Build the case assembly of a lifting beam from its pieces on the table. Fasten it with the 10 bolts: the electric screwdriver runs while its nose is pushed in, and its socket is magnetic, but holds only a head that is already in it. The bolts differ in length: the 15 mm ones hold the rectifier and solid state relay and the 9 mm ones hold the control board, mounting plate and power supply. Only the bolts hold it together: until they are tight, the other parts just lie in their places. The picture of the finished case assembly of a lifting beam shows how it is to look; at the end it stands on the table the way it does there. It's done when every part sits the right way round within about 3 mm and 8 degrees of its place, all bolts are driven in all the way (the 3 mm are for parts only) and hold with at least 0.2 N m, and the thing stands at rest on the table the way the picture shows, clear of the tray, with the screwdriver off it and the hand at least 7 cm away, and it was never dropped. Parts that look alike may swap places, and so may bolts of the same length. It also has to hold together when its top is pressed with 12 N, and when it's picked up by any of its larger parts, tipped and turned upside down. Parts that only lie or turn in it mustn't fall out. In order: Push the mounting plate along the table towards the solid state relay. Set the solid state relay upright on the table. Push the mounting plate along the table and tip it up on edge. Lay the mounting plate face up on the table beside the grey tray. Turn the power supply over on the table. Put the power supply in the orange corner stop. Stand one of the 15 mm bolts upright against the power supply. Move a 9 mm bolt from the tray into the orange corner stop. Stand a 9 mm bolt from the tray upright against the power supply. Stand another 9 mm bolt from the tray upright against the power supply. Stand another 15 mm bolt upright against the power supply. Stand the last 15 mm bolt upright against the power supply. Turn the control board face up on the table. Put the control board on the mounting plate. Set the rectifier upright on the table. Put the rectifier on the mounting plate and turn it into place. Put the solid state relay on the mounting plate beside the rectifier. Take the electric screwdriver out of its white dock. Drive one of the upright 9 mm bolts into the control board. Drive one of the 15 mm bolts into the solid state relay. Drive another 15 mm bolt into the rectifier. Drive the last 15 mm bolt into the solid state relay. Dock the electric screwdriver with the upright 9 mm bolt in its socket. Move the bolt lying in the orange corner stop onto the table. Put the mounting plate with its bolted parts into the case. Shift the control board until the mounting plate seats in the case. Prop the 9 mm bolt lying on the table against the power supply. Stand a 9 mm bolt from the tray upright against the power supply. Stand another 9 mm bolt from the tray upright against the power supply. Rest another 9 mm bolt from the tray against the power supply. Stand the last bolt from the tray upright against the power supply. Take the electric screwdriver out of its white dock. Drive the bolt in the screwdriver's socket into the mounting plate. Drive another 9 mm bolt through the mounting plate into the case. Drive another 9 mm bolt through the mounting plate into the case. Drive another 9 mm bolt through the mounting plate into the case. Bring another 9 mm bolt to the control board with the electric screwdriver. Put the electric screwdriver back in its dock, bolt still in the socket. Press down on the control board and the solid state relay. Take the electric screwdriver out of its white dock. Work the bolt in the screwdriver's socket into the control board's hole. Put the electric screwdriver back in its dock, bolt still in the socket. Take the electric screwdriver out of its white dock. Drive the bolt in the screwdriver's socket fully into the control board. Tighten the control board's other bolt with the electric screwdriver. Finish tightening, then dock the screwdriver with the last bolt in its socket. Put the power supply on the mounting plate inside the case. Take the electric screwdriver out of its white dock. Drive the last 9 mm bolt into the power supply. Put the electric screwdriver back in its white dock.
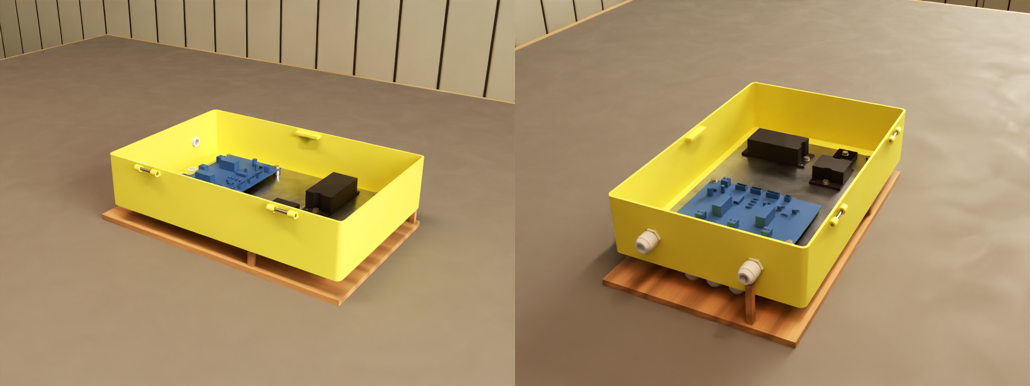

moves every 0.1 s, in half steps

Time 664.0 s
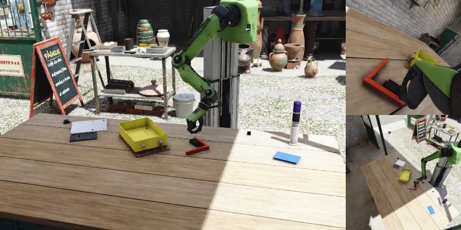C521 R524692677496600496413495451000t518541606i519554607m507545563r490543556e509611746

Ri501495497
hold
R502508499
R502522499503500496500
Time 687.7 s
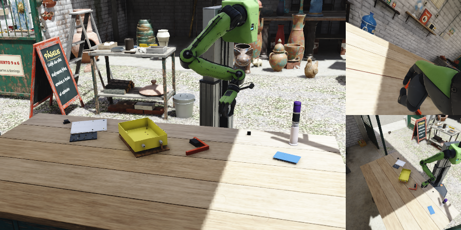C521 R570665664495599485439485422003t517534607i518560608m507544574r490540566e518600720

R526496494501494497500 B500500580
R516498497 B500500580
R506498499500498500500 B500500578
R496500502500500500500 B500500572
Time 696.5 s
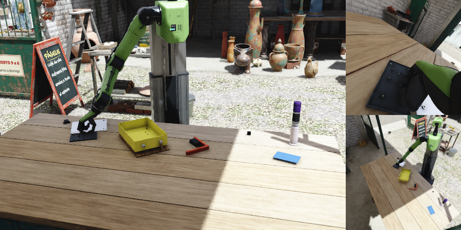C521 R373703710501599484400500497003t517534607i518560608m507544574r490540566e410619783

hold
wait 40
R499500498
R497500495
R497502493
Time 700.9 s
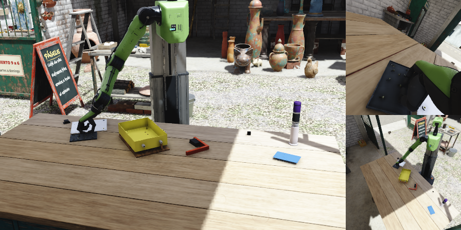C521 R373702709501599484400500497003t517534607i518560608m507544574r490540566e410619783

R496506491
R497508493499498498500
R498506492
R497506493
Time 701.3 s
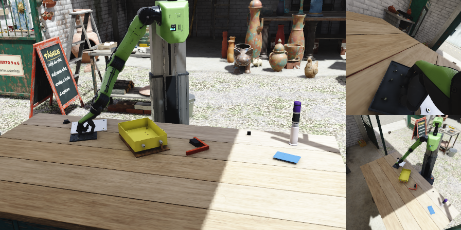C521 R372704707502599483400501496003t517534607i518560608m507544574r490540566e411619780

R496506491
R497508495500500500500
R499508498500500500500
R500508500502500499500
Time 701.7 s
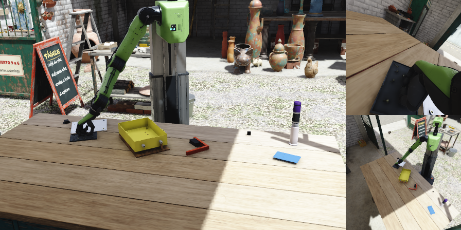C521 R372705706503599483400502496002t517535606i518560607m507544574r490540566e412619778

R500510500t500499500
hold
R501510502i499501501
Rt501499501i499501502
hold
Rt501499502i499502503
R501510502499500498500t500501501i499500502
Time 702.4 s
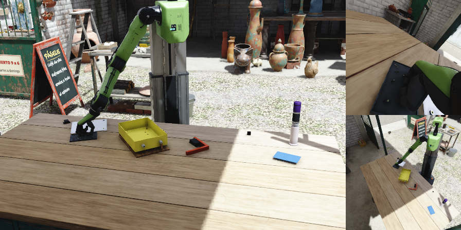C521 R372705706503599484400502496002t518534606i518559607m507544574r490540566e412619777

Rt500501500i500500501
Rt500503499i500497499m500500498r500500498
R501510502t501505498i501495499m500500497r500500497
Rm500500497
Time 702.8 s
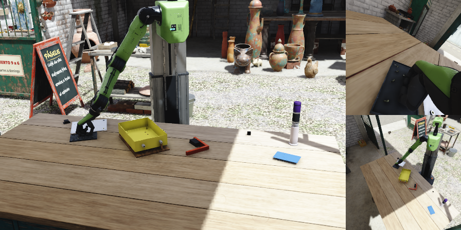C521 R371706706503599483400502496000t518537604i519557605m507544572r490541564e412619777

Rt500503499m500500497r500500497
Rt500502500m500500497r500500497
Rt500502500i500498500m500500497
Rt500502500m500500497r500501497
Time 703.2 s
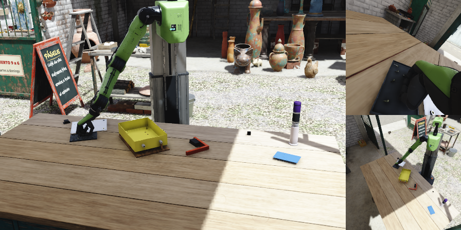C521 R371706706503599483400502496000t518540604i519555605m507544568r490541560e412619777

Rm500500497
Rt500503499i500497500m500500497r500501497
Rm500500497
Rm500501498r500501498
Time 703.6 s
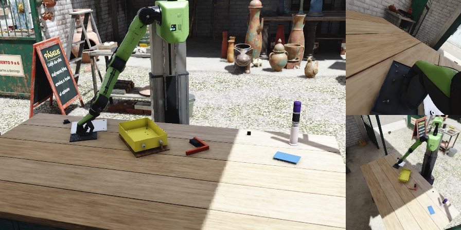C521 R371706706503599483400502496000t518541604i519554605m507544564r490542557e412619777

R502506504502500499500m500501498
Rr500501499
hold
hold
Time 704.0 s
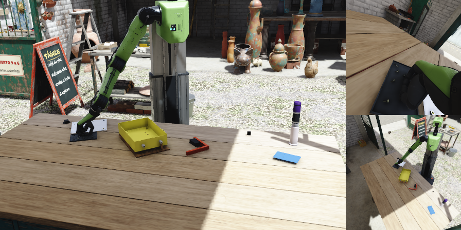C521 R371706706503599484400502496000t518541604i519554606m507545563r490543556e412619777

hold
hold
hold
R502504504
hold
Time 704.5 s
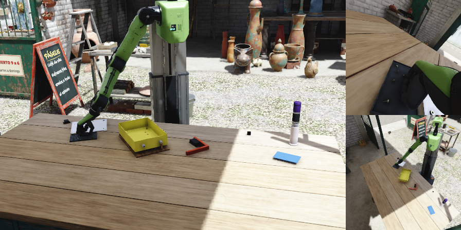C521 R372705706503599484400502496000t518541604i519554606m507545562r490543556e412619777

Rt500503499i501497499
R501504502
R501502502500500500500
Ri500497499
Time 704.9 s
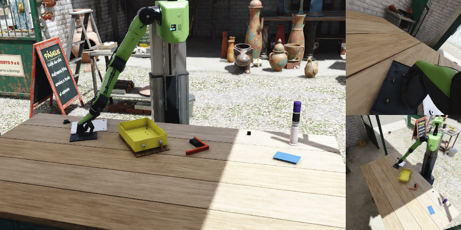C521 R372705706503599484400502496000t518541604i520554606m507545562r490543556e412619777

Ri500496499
hold
R501500502
hold
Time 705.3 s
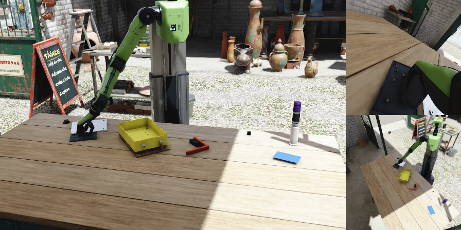C521 R372705706503599484400502496000t518540605i519554606m507545562r490543556e412619777

Rt501504498
R500500500
R500498500
R500496500
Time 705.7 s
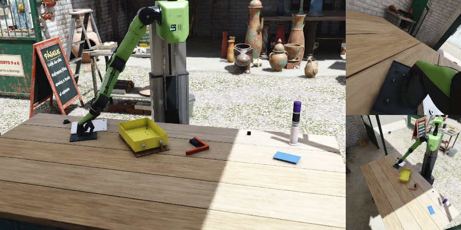C521 R372705706503599484400502496000t518541605i519554606m507545562r490543556e412619778

R498492501i501496498
R498490501501502502500
R500486500t500505498
R502488499
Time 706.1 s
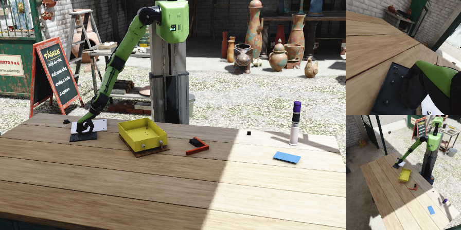C521 R371703706501599484400501497000t518541605i519554607m507545562r490543556e411619778

R500494500498500501500
Rt500504498
hold
hold
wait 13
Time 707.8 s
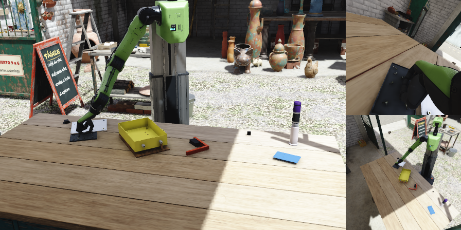C521 R371703706501599483400501497000t518541605i519554607m507545562r490543556e411619779

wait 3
R501494502
R503486501501500502500
R500472500500500504500
R500462500501502506500
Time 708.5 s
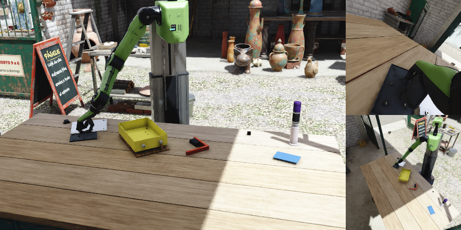C521 R372700706500599483400499497000t518541605i519554607m507545562r490543556e409618781

R502448499502506508500
R508434498502508510500
R513426500505514511500
R519424502509520509500
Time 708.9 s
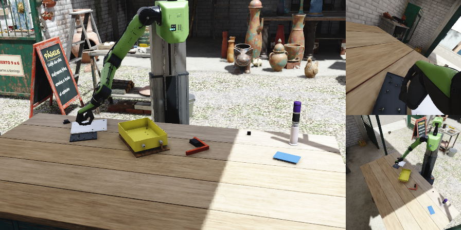C521 R372687706492599485400492503000t518541605i519554607m507545562r490543556e405615783

R527432505510526506500
R533440509511530504500
R535450514512532501500
R538460520512532501500
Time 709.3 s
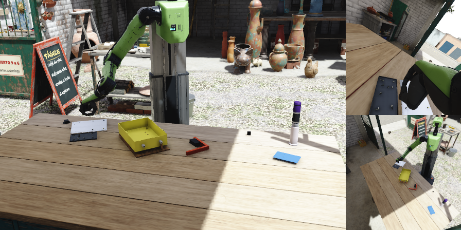C521 R378674709486599494403488522000t518541605i519554607m507545562r490543556e406615779

R535472523511530499500
R533482524509526500500
R528488522506522499500
R523492520504516500500
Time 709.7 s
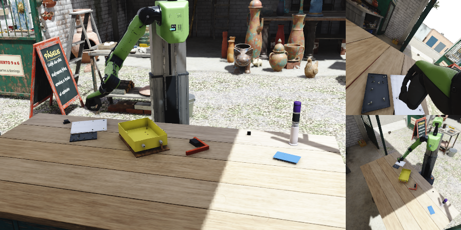C521 R385670714486599503409486539000t518541605i519554607m507545562r490543556e409617777

R515494513503510501500
hold
Ri500495497
Ri501495497
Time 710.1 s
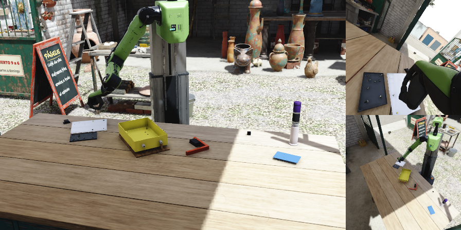C521 R387669716486599504411486543000t518541605i519554607m507545562r490543556e410617776

hold
hold
R502500499 B500500504
R506498495499498498500 B500500512
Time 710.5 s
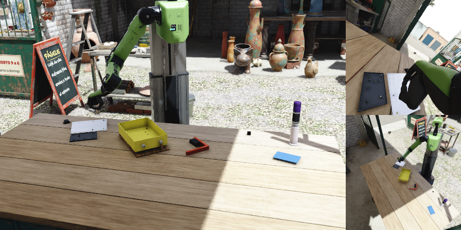C521 R387669715486599504411486543000t518541605i520554607m507545562r490543556e410617776

R516496486498496496500 B500500523
R526494479499492494500 B500500534
R531494477498490492500 B500500544
R531494477497490493500 B500500552
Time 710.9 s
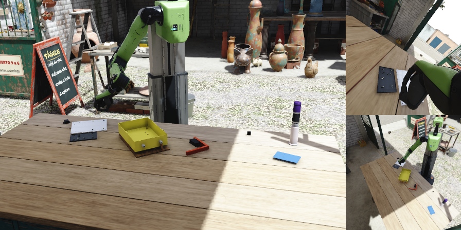C521 R402668703490599502405490530000t518541605i520554607m507545562r490543556e417618767

R530494479497492493500 B500500560
R530494484498492492500 B500500567
R529496486499492494500t501504499 B500500574
R525496488499494494500 B500500578
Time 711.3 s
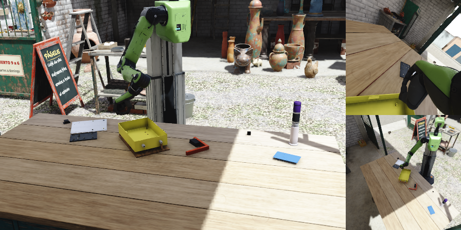C521 R434667685495600499400495506000t518541605i520554607m507545562r490543556e432619753

R523498492500494496500 B500500581
R518498496500496496500 B500500584
R513498498 B500500585
R508498498499498498500 B500500585
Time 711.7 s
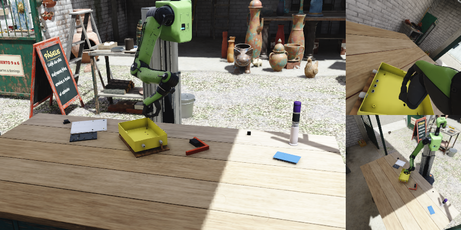C521 R473667674499600498402498480000t518541606i520554607m507545562r490543556e454619739

B500500583
R498500501500500500500 B500500580
R492500502499502503500 B500500574
R485502501499504503500 B500500569
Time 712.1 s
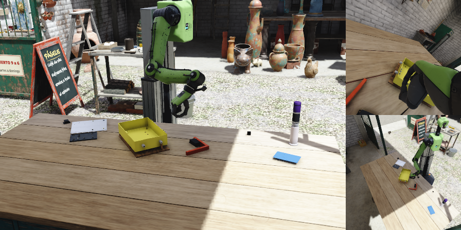C521 R505667672499600498409498460000t518541606i520554607m507545562r490543556e475619732

R479502499497504504500 B500500562
R477502498498506505500 B500500554
R473502495498508505500 B500500544
R470504492496508506500 B500500535
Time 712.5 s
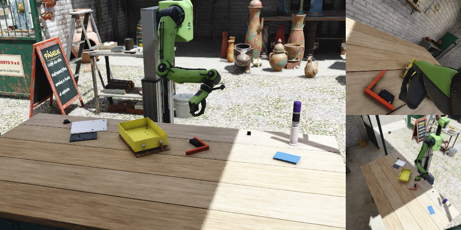C521 R529667676496600496415495447000t518541606i520554607m507545562r490543556e488619729

R465506492496508506500 B500500525
R463506493494508507500 B500500515
R463506491494510507500
R465504492496508506500
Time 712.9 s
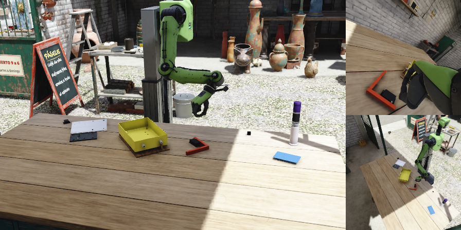C521 R529668675491599493415489448000t518541606i520554607m507545562r490543556e490618728

R472504493496506506500
R483502497497504504500
R493502499
hold
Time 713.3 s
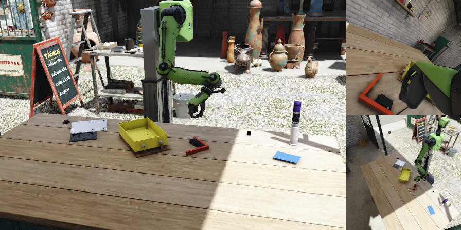C521 R525669674489599491414486452000t518541606i520554607m507545562r490543556e488617728

hold
R500498500
Ri500495496
hold
Rt501502499i500496497
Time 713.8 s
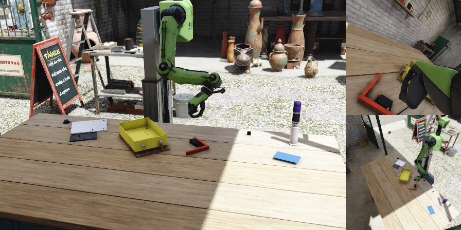C521 R525669674488599491414486452000t518541606i519554607m507545562r490543556e488617728

Rt501501500i501497498m500500502r500500502
Rm500499503r500499502
R503514501501500497500m500499503r500499503
R505532502502498495500t500503499i500496498
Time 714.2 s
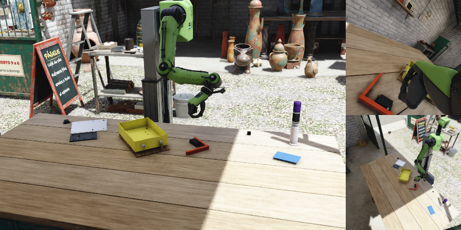C521 R525670674489599491414486451000t519541606i519553607m507544565r490542558e488617728

R505554502504498494500t500504498
R503568501506500493500t499505497m500501499r500500499
R503574501505500491500t500505497i501496499m500501498r500501498
R501574502505500491500i501496498
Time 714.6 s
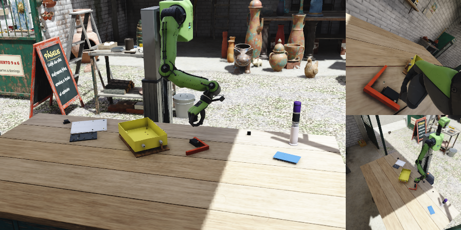C521 R526683674494600495413492451000t518542606i519552607m507545565r490542558e491620731

R501566502506500493500r500501498
R503554501504502494500t500505497m500500499
R503542501502502495500
R500530500503500496500
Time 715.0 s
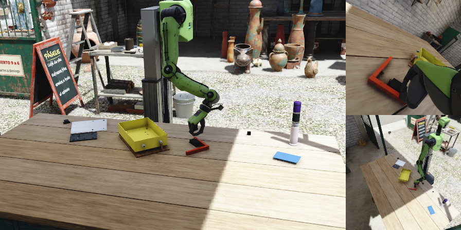C521 R526695675499600498413498451000t518542606i520552607m507545563r490543556e495622733

R500522500
R500518500501500497500
R499512503
R500506500
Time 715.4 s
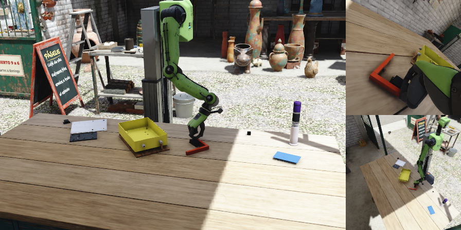C521 R526699675500600499413500451000t518542606i520552607m507545563r490543556e497622734

hold
hold
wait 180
Rt500502498i500499499m500500502r500499502
Rt499496500i499504501m499499507r500499505
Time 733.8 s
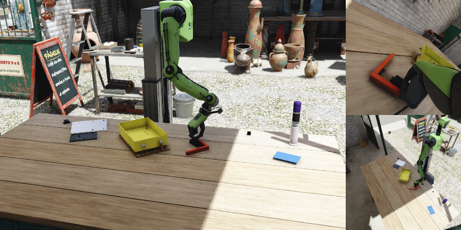C521 R526699675500600499413500451000t518542606i519552606m507545564r490543557e497622734

Rt499492501i498508501m499500508r500497509
Ri499507501m500499508
Rm500500505r500499505
Rt500498500
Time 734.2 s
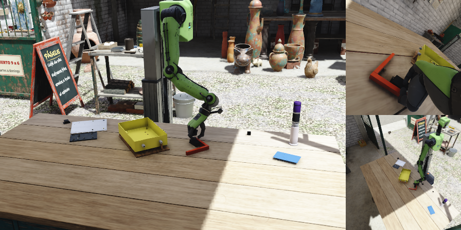C521 R526699675500600499413500451003t517534606i518560608m506544574r490540566e497622734

hold
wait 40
R501494502
R501484502498500501500
R498472501497500504500
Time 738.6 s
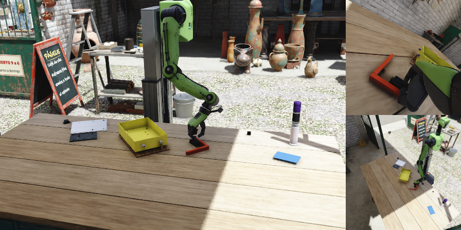C521 R526697675500600498413499451003t517534606i518560608m506544574r490540566e496622734

R498458501496500506500
R500442500496498506500
R502426499494498507500
R500420500494500510500
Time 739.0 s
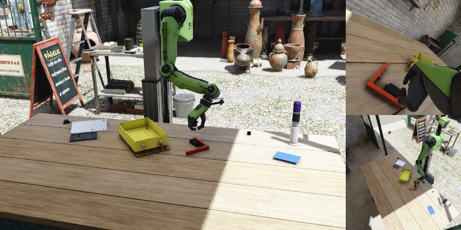C521 R526686675496600495413494450003t517534606i518560608m506544574r490540566e492621732

R500420500495500509500
R500430500495500509500
R500442500497500508500
R498460501
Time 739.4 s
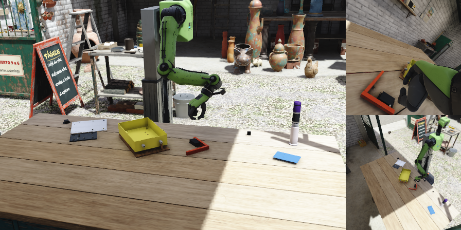C521 R526672675490599492414488451003t517534606i518560608m506544574r490540566e489618729

R500480500499500503500
hold
hold
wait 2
R498500501 B500500496
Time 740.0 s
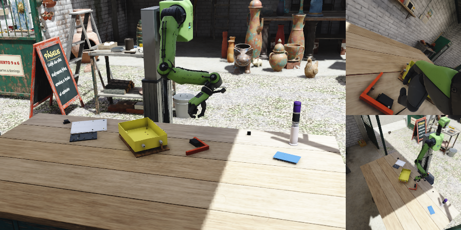C521 R526669675489599492414486451003t517534606i518560608m506544574r490540566e489617728

R490502498499502503500 B500500486
R475504494497506504500 B500500470
R458508491494510507500 B500500454
R447512492494512510500 B500500441
